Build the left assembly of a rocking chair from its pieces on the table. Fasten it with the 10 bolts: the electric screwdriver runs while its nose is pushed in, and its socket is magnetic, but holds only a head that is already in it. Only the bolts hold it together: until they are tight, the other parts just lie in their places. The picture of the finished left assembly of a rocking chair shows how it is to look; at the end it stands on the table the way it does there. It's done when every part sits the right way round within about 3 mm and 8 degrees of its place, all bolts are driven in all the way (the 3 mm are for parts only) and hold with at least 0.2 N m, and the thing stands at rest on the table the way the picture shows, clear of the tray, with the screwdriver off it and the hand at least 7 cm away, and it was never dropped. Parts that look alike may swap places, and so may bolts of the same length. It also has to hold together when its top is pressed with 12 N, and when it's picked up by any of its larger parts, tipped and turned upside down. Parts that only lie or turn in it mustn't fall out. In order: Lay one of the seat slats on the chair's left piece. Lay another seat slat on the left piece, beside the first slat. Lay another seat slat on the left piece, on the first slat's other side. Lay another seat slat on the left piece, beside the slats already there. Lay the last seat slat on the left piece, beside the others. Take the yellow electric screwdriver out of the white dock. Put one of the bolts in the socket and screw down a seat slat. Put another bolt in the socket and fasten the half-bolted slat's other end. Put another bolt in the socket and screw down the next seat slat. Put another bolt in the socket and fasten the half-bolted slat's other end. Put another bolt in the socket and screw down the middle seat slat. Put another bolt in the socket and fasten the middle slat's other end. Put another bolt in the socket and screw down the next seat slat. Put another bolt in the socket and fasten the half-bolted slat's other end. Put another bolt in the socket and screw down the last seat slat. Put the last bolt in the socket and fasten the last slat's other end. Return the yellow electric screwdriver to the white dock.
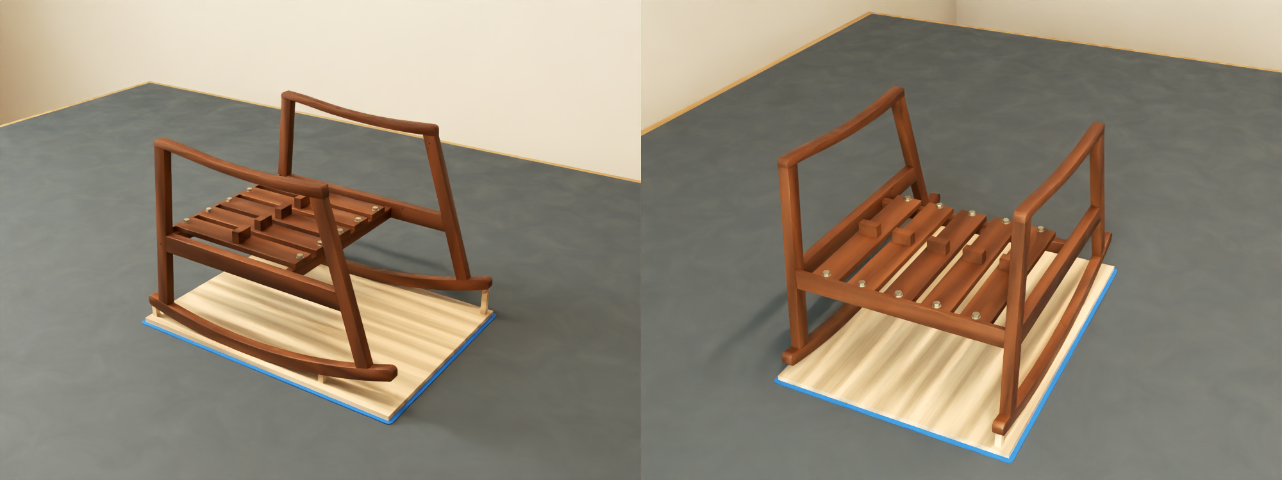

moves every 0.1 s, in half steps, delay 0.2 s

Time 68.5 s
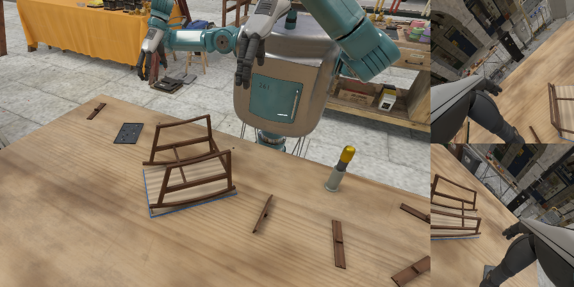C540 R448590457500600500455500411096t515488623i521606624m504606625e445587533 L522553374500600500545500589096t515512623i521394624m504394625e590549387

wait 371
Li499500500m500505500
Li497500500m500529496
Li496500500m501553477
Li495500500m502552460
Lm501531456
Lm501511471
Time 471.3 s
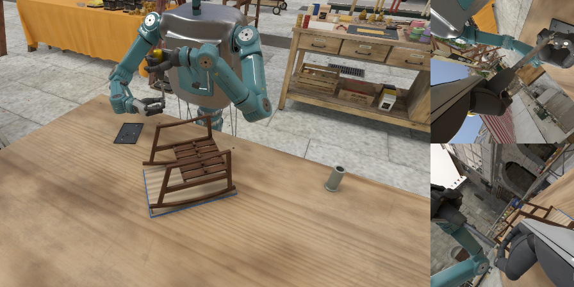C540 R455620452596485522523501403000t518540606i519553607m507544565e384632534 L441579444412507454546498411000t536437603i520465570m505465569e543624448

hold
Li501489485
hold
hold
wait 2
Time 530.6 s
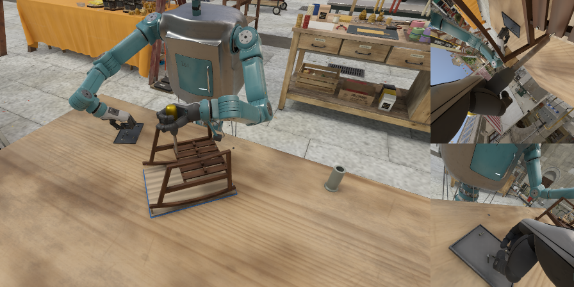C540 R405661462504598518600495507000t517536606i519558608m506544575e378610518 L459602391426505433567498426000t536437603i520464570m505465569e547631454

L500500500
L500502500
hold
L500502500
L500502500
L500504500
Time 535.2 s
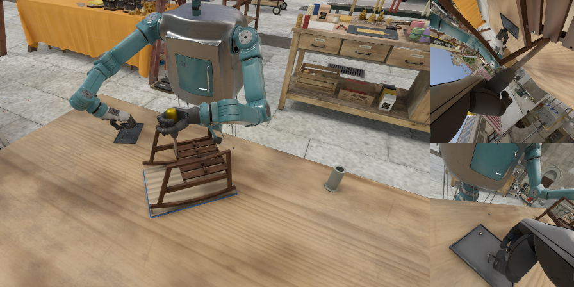C540 R405662463503598517600496507000t517536606i519558608m506544575e378611518 L459606391426506433567498426000t536437603i520464570m506465569e545632455

R498510499 L500508500
R500512500499500502500 L500508500
R501514498499500502500
R501512498499500504500 L500508500m500488489
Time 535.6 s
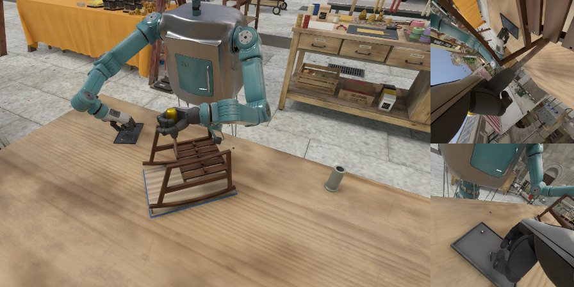C540 R404664463501598518600498506000t517536606i519558608m506544575e379611518 L459606391426506433567498426000t536437603i520464570m505465569e545632456

R500510500
R500510500 L500508500
R498512499
R500512500
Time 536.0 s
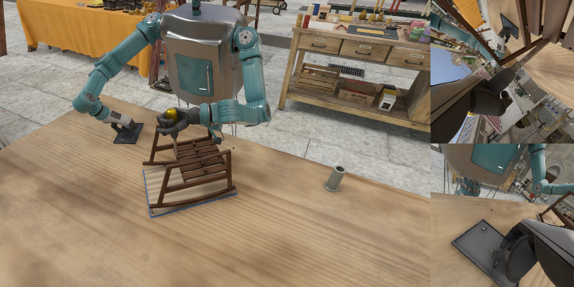C540 R404666463499599517600500506000t517536606i519558608m506544575e379612519 L459606391426506433567499426000t536437603i520464570m505465569e545632456

R500510500 L499508502
R500508500
R501508498 L500508500
R501508498
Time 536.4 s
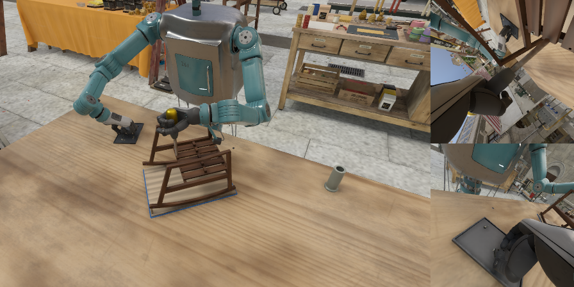C540 R404669463499599517600500506000t517536606i519558608m506544575e380613519 L459606391426506433567499426000t536437603i520464570m505465569e545633456

R500506500 L500508500
R500500500
Rt500499501
Li502490485
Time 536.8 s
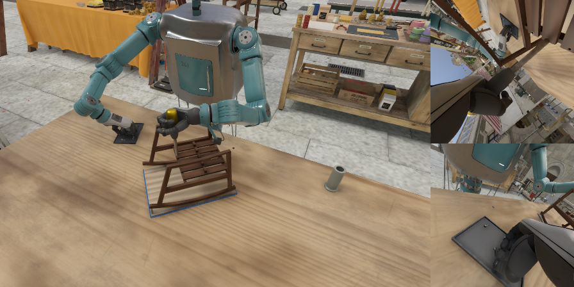C540 R404669463499599517600500506000t517536606i519558608m506544575e380613518 L459606391426506433567499426000t536437603i520464570m505465569e545633456

Lm501488489
hold
hold
hold
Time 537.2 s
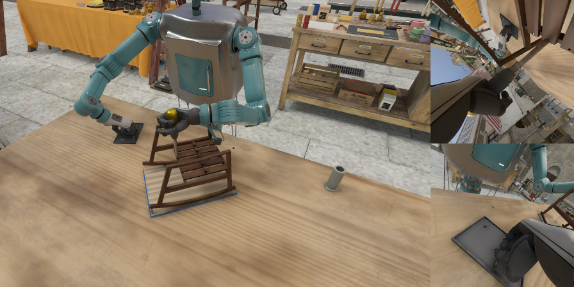C540 R404669463499599517600500506001t517536606i519558608m506544575e380613518 L459606391426506433567499426000t536437603i520464570m506465569e545633456

R498502499
R500504500t500501500i500499500 L500508500
Rt500501499i500498499m500500499
R500504500t500503498i500496498m500500497
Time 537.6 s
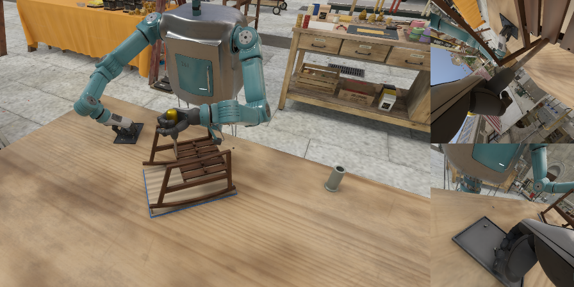C540 R404669462499599517600500506000t517536606i519558608m506544575e380613518 L459607391426506433567499426000t536437603i520465570m506465569e545633456

Rt501505498i501495498
Rm500500497 L499508502
R501502498m500500497
R501504498t500503499i500498499m500500497
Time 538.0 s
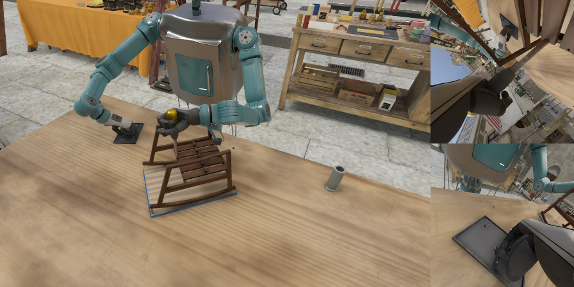C540 R404670463499599517600500506000t518540604i519554606m507544571e380613518 L459607391426506433567499426000t536437603i520465570m506465569e545633456

Ri500497499m500500497
Rm500500497 L498508499
R500502500m500500497 L498510499
Rt500503499m500500497 Li502489486
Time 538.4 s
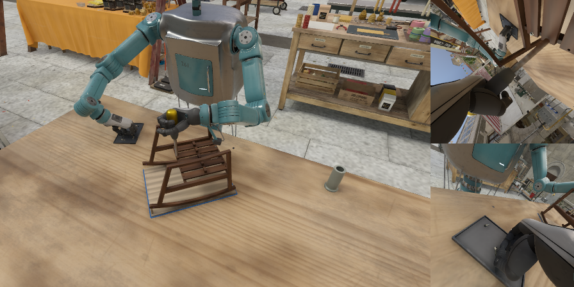C540 R404670462499599517600500506000t518540604i519553606m507544568e380613518 L459607391426506433567499426000t536437603i520465570m506465569e545633456

Rm500500497
Rt500504499
Rm500501498 Lm500488489
hold
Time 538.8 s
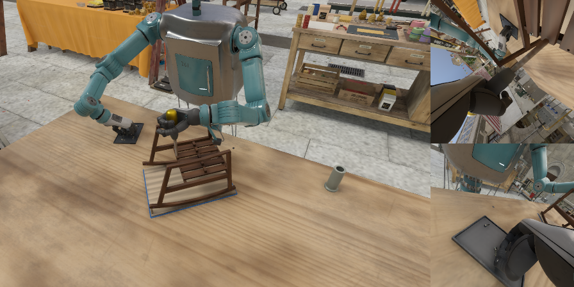C540 R404670462499599517600500506000t518540605i519553606m507544564e380613518 L459607391426506433567499426000t536437603i520464570m506465569e545633456

hold
hold
hold
hold
R500498500t500502499i500497499 L500504500
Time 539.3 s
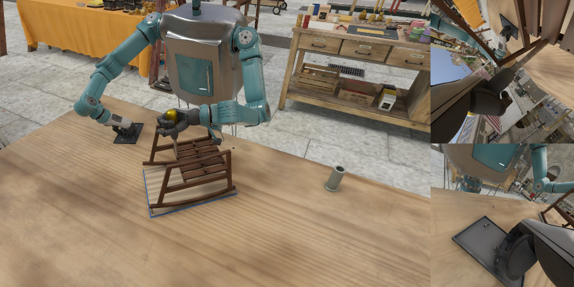C540 R404670462499599517600500506000t518540605i519554606m507545563e380613518 L459607391426506433567499426000t536437603i520464570m505465569e545633456

R500490500i500498500 L500500500
R500482500t500499500i500500501m500500501 L499496502
R500480500m500499503 L499492502
R500484500t500501500i500499500m500499504 L499488502
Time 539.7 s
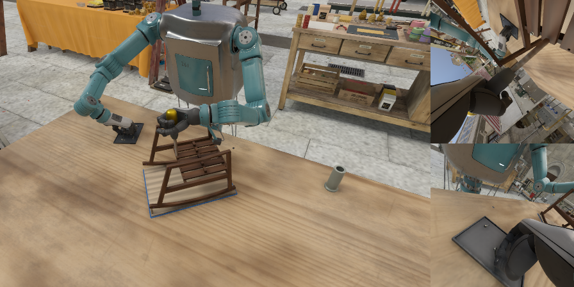C540 R404668463499599517600500506000t518540605i519553607m507545563e379613519 L459606391426506433567499426000t536437603i520464570m505465569e545632456

R500488500m500499504 L499480502
R500492500m500500503 L502474501
R500496500 L502486501
R500498500m500500502 L501494498
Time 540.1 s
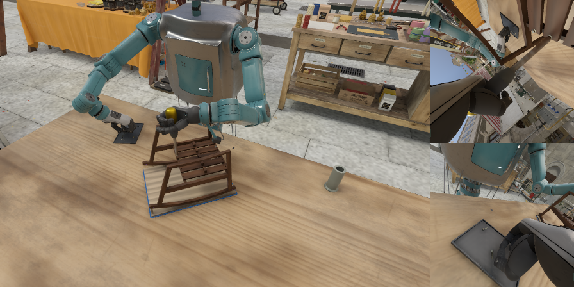C540 R404665462499599517600500506000t518540605i519553608m507544567e379612519 L459603391426505433567499426000t536437603i520464570m505465569e545632455

Li503490486
L500498500
hold
hold
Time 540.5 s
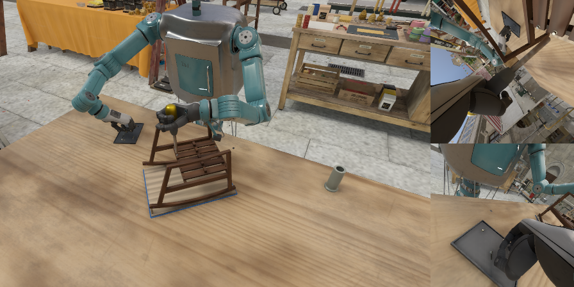C540 R404664462499599517600500506000t518540606i519553608m507544569e379612519 L459602391426505433567498426000t536437603i520464570m505465569e545631454

hold
hold
hold
hold
Li502490485
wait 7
Li501489485
Lm500488490
hold
hold
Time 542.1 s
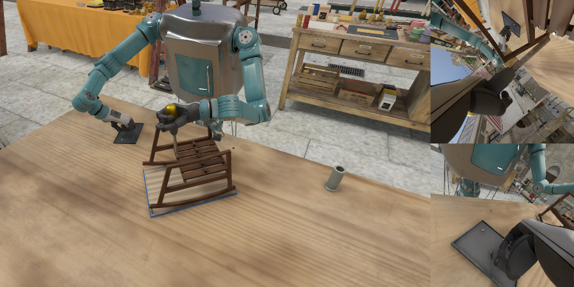C540 R404665462499599517600500506000t518540606i519553608m507544569e379612519 L459602391426505433567498426000t536437603i519464570m506465569e545631454

Lm500488489
hold
Li502490485
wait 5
R502498501t500502499 L500496500i503490485
R509486499497500501500i500498499m500500499 L500490500
R517472496491500501500t500503498m500500498 L499482502
R534458494484496498500m500500497 L499472502m501488489
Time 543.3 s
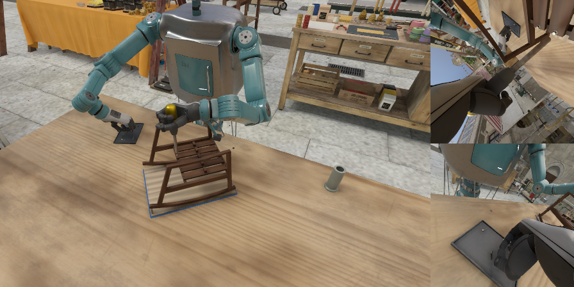C540 R405664462499599517600500506000t518540606i519553608m507544569e378611519 L459602391426505433567499426000t535437603i520464570m505465569e545631454

R550454491475494497500 L499462504
R554456492469494497500 L498454512500502500500
R547462494467492496500m500501499 L494450521500504500500
R540468496468492494500 L489450530
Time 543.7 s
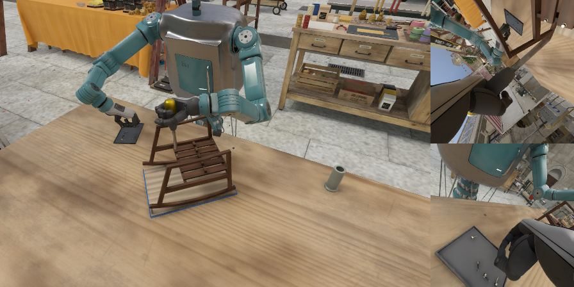C540 R413656460499600503600501509000t518540605i519553608m507544566e375611523 L459595391426505433567499426000t536437603i520464570m506465569e545628452

R536474496466492494500 L487450536503504499500i502490485
R533476497466492494500 L485450539502506501500
R529478496466492494500e486506527 L485454541500508500500m500488489
R529482498466492494500 L483460545500510500500
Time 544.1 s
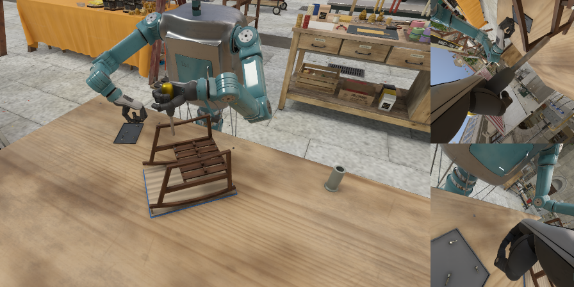C540 R421649458503598478599500514000t518540605i519553608m507545566e373613528 L456585398424505435565499424000t536437603i520464570m506465569e544624449

R526482499466492494500 L483464551500510500500
R526482499467492492500 L483472556500512500500
R526484499467492492500 L485480558502512501500
R524486498467492492500 L481488557502512501500
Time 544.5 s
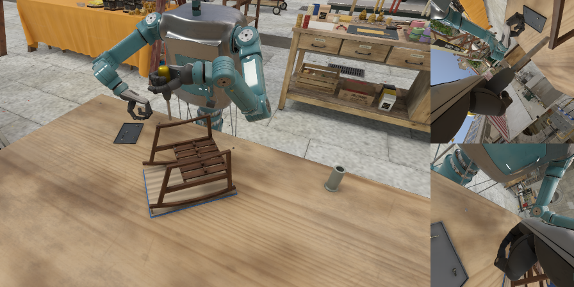C540 R427645457509589455598500520000t518540605i519553608m507545566e371616533 L453577408420504440560499420000t536437603i520464570m506465569e542622447

R524484498467492492500 L478492558500510500500i501490485
R525484496466492489500 L478496558501510498500m499488489
R526484495466492489500 L480498559501510498500
R527484495467492490500 L480500559500508500500
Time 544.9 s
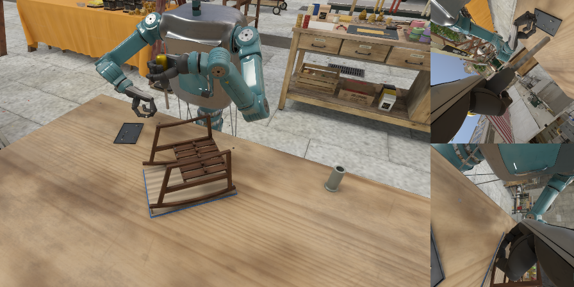C540 R433641456517575436597500526000t518540605i519553608m507545566e371620539 L449574421415504447553499415000t536437603i520464570m506465569e540623448

R530482494467492490500 L480500561502508501500
R533480493467492490500 L481500557502506501500
R534476494468492488500 L482500553500506500500i502490485m501489489
R539472493468492488500 L485504546
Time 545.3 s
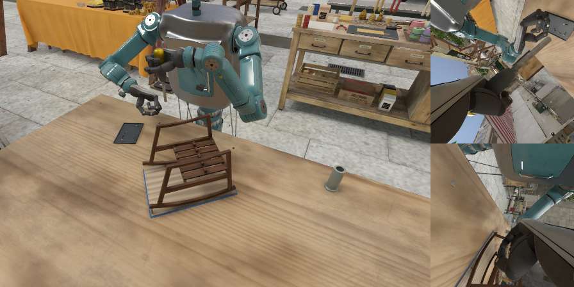C540 R440636454526556421595500531000t517540605i519553608m507545566e373625542 L444574434412504452548500412000t535437603i519464570m505465569e538625449

R542466490468492488500 L489508536
R547460488470494489500 L493514523501502498500
R549456488476494489500 L498516512
R535458492486496493500 L499514504
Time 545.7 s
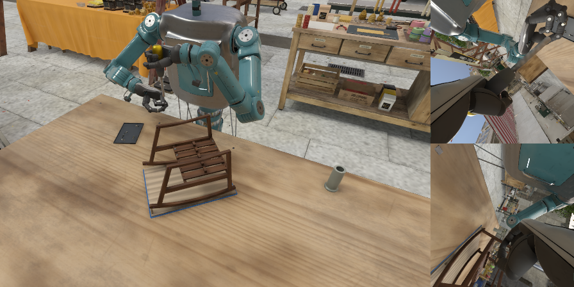C540 R448629451534534412593500537000t517540605i519553608m507545566e377630542 L441576443412504453547499411000t535437603i519464570m505465569e536627450

R516464497 L499510502
R503476499498500499500 L498506499i503490485
R500488500 L500504500
R500494500 L500502500
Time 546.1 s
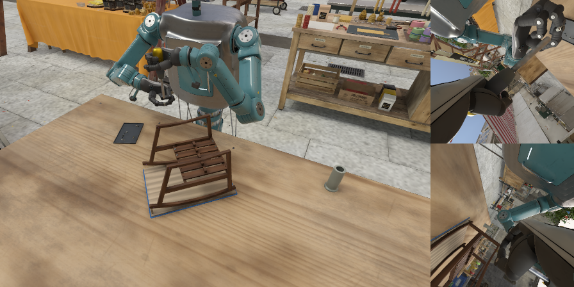C540 R454620450538524411592500539000t517540605i519553608m507545566e379630538 L441579444411504454546499411000t535437603i519464570m505465569e537628451

hold
hold
hold
hold
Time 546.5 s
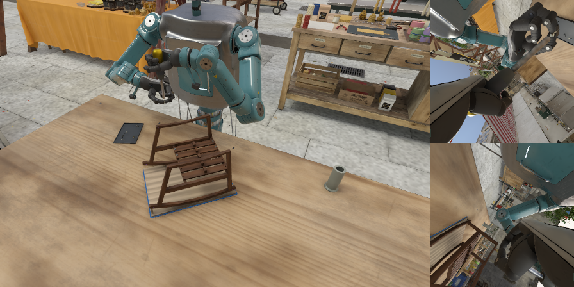C540 R454619450538524411592500539000t517540605i519553608m507545566e379630538 L441579444411504454546499411000t536437603i520464570m506465569e537629452

hold
Li502490485
Lm500488489
hold
hold
Ri500499500
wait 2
Ri500498499
Rt501503499
hold
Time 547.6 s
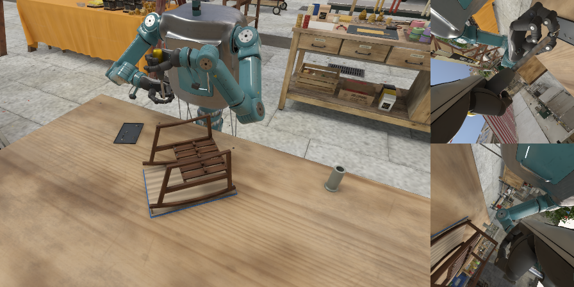C540 R454619450538524411592500539000t517541605i519554608m507545566e379630538 L441579444411504454546499411000t536437603i520464570m505465569e537629451

hold
hold
Li501489485
hold
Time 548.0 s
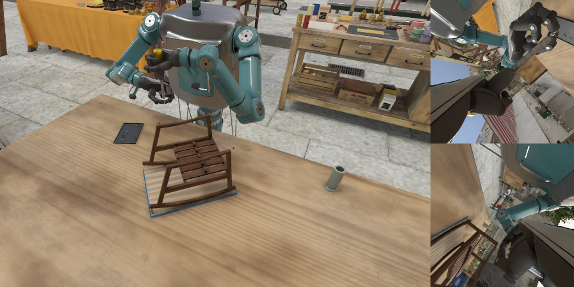C540 R454619450538524411592500539000t518541606i519554608m507545566e379630538 L441579444411504454546499411000t536437603i520464570m505465569e537629451

hold
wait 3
Rt501503498
Li502490485
hold
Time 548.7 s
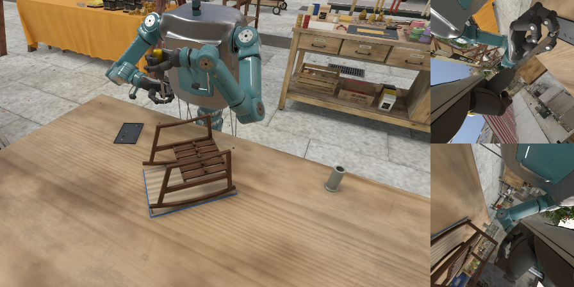C540 R454619450538524411592500539000t518541606i519554608m507545566e379630538 L441579444411504454546499411000t535437603i519464570m505465569e537629451

R500500500500494500500
R498500499503488499500
R498500499504484500500 Li503490485
R500500500504484500500
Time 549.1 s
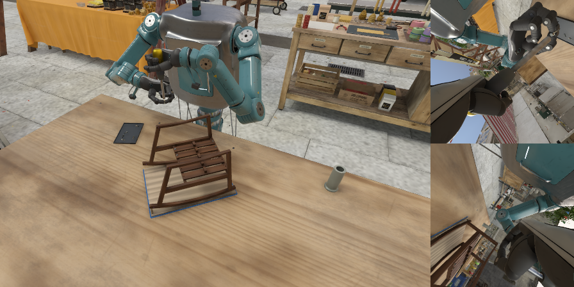C540 R454619450540524412591500541000t518541606i519554608m507545566e379630537 L441579444411504454546499411000t535437603i519464570m505465569e537629451

R500500500504484500500
R498500499504484500500e503490482
R499500497502482501500
R501500498500482500500
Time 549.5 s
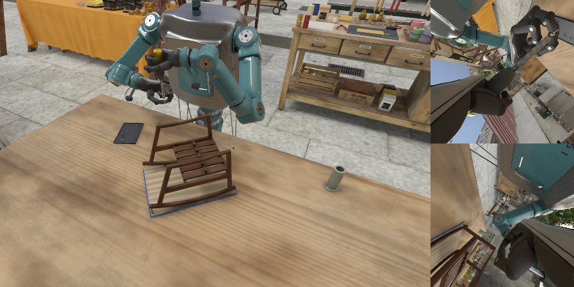C540 R454619450550527418586498552000t518541606i519554608m507545566e380628534 L441579444411504454546499411000t536437603i520464570m505465569e537629452

R501500498500484500500
R498500499500484500500
R498498499500482500500
R500498500500482500500
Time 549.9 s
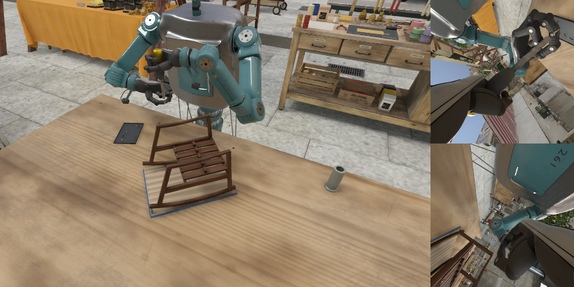C540 R455620450560527425578497562000t518541606i519553608m507545566e382627530 L441579444411504454546499411000t536437603i520464570m505465569e537629452

R500500500500484500500 Li502489486
R500500500500484500500
R498500499500488500500
hold
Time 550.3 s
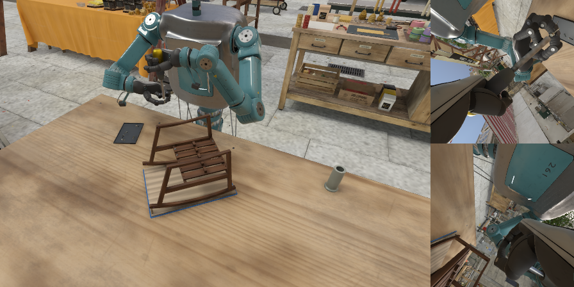C540 R455619450569527433570497571000t518541606i519553608m507545566e384626526 L441579444411504454546499411000t536437603i520464570m505465569e537629452

R500500500
hold
hold
hold
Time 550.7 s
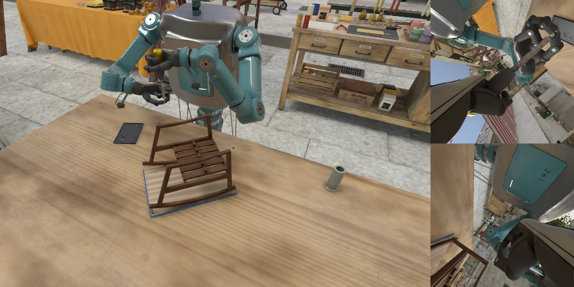C540 R455619450572527436567497574000t518541606i519553608m507545566e384626525 L441579444411504454546499411000t536437603i520464570m505465569e537629452

hold
hold
hold
hold
Rt500503498 Li501490485
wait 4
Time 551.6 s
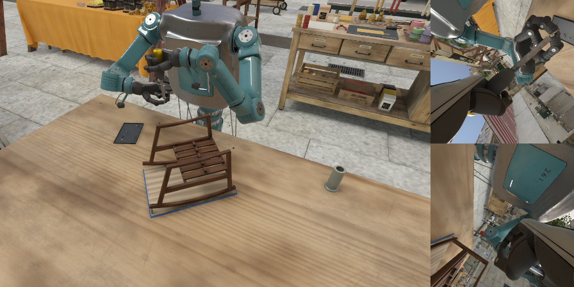C540 R455619450572527436567497574000t518541605i519554608m507545566e384626525 L441579444411504454546499411000t535437603i519464570m505465569e537629452

hold
Li502490485
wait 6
Li503490485
hold
hold
Lm500488490
hold
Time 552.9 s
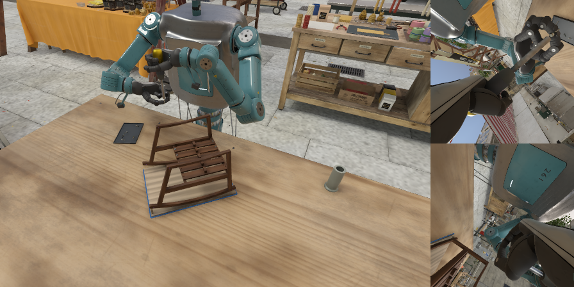C540 R455619450572527436567497574000t518541605i519554608m507545566e384626525 L441579444411504454546499411000t536437603i520464570m505465569e537629452

R500498500502502501500
R500496500504504500500
R500494500504504500500
R500494500504504500500
R500494500502504501500 Li502490485
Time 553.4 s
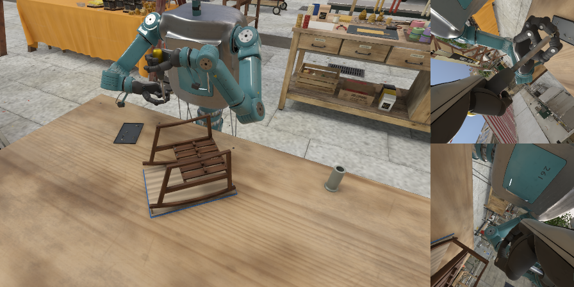C540 R455619450571529435569495573000t518541605i519554608m507545566e384625525 L441579444411504454546499411000t536437603i520464570m505465569e537629452

R500496500502504501500
R500496500502500501500
R500498500503496499500
R500498500
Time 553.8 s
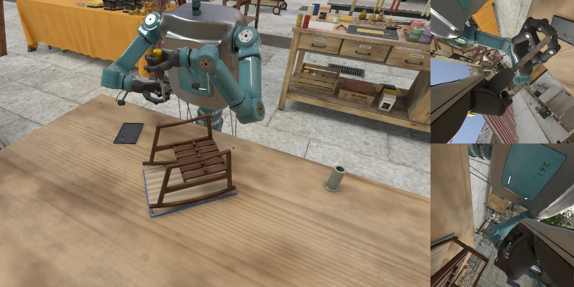C540 R455618450569530434570494571000t518541605i519554608m507545566e383625525 L441579444411504454546499411000t536437603i520464570m505465569e537629452

R498498499500496500500 Lm501488489
R499498497499494502500
R501498498500494500500
R503498499500496500500
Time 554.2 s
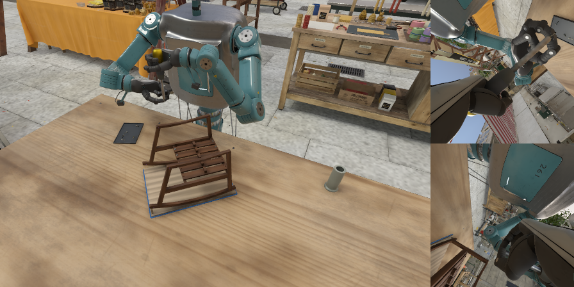C540 R454617450571530437567494574000t518541605i519554608m507545566e384624524 L441579444411504454546499411000t536437603i520464570m506465569e537629452

R502498501500496500500 Lm500488489
R501500503500496500500
R501500503500494500500
R499498502e498492495
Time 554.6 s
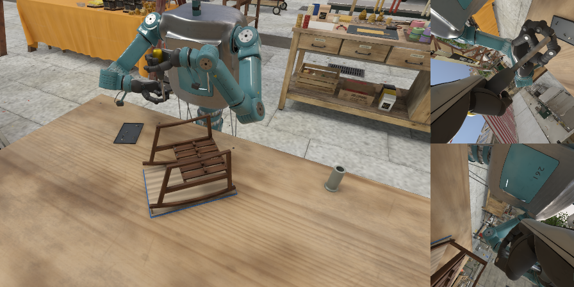C540 R455617450573530439565494576000t518541605i519554608m507545566e384624523 L441579444411504454546499411000t536437603i520464570m506465569e537629452

R497498501500496500500
R497500501500496500500 Li501489486
R498500499500494500500
R500498496500494500500
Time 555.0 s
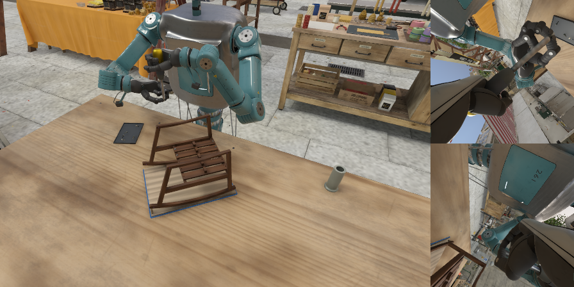C540 R455617451575530442563494578000t518541605i519554608m507545566e384623522 L441579444411504454546499411000t536437603i520464570m506465569e537629452

R501498496500496500500
R503498499500496500500
R502500501500496500500
R499498502500494500500 Li502490485m500488489
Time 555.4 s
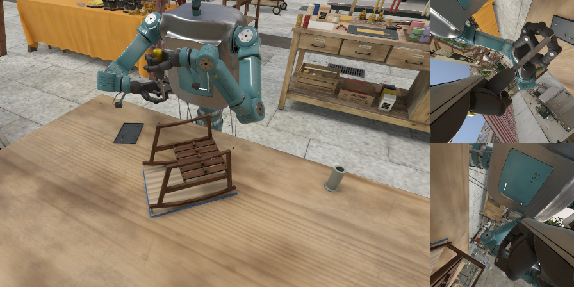C540 R455617450578530445560494580000t518541605i519554608m507545566e385622520 L441579444411504454546499411000t535437603i519464570m506465569e537629452

hold
R500500500
R500506500
R498510499
